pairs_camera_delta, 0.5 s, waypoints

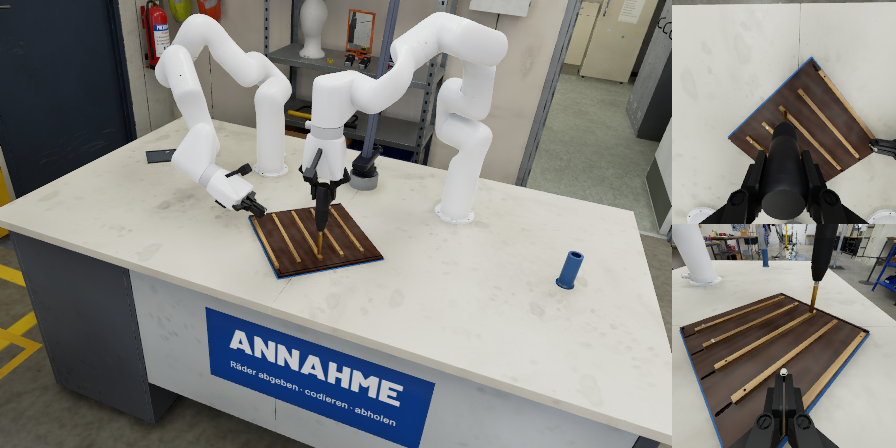R -226 -42 1455, 82 57 -2, -35 47 -81, 2. L -31 -82 1264, -7 86 51, -93 -24 27, 35. Camera 805, 7 -85 -52

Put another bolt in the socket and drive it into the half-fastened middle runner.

R: grip=-2 | L: position x=+1 y=-18 z=-10 rotation rx=+0.2 ry=+0.2 rz=-0.2 grip=-35
